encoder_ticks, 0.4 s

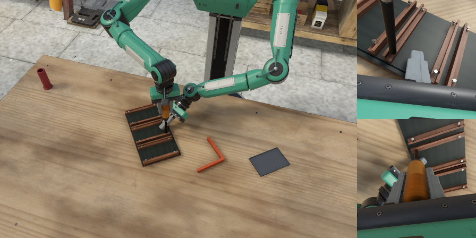R joints 67 24 -76 82 -111 92 25, 642 -101 187, 0 0 -100, 51 -86 0, 33. L joints 50 10 -98 77 -14 -41 -94, 615 -129 30, 73 -46 -51, -54 -84 0, 0. Torso joints 735. Base. Camera 1411 192 1122, -61 -19 -77, -30 95 0
2811,2321,1185,2986,781,3090,2335,33,2615,2159,936,2928,1889,1576,982,0,735,0,0,2048

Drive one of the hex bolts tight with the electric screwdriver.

2807,2321,1185,2984,778,3082,2333,23,2615,2155,930,2915,1906,1581,976,3,734,0,0,2048
